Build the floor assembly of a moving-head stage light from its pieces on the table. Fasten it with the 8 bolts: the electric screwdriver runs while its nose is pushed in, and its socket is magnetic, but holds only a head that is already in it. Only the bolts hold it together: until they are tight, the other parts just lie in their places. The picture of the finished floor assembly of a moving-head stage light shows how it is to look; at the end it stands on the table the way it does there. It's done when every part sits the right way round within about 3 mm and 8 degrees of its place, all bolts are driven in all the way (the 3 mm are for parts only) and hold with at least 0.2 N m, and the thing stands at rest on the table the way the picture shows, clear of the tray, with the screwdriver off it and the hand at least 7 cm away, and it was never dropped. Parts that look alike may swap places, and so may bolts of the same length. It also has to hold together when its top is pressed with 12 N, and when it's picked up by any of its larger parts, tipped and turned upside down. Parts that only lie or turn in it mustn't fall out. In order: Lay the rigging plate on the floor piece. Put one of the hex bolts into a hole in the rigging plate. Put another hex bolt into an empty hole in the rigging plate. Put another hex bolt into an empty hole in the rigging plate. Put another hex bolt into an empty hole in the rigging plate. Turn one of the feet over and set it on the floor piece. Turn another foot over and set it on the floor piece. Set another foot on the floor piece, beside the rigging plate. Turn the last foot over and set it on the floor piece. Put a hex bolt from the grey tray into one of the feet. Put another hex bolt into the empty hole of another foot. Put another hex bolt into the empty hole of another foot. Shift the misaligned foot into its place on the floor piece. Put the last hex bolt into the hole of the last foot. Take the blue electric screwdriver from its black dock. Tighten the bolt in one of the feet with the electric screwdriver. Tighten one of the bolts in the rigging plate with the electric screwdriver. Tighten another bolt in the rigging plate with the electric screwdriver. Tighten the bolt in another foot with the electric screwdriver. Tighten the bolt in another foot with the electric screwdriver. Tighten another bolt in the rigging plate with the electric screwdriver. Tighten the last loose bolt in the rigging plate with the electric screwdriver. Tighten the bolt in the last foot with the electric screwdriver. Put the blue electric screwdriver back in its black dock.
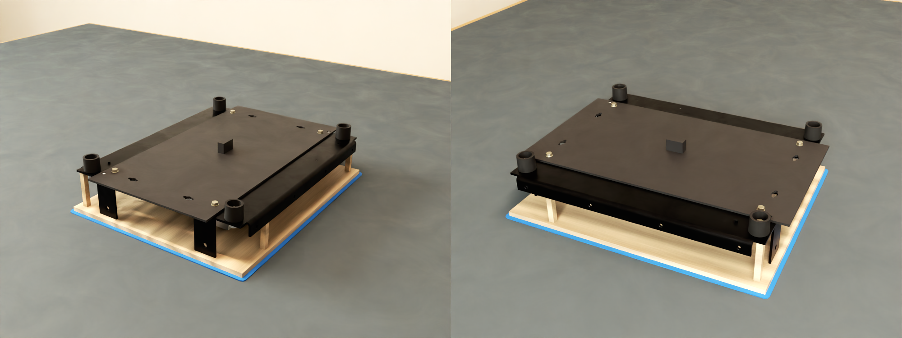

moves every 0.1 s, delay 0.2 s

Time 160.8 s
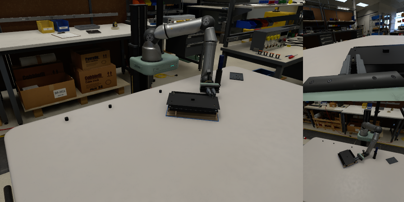C527 R584627513491497400400500509013e588545606

hold
hold
hold
hold
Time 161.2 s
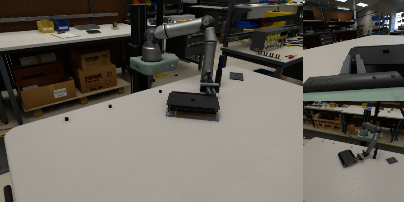C527 R584627513491497400400500509013e588545606

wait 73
R500496500
R500486500
R500474500
R499463501
R500456501501500500500
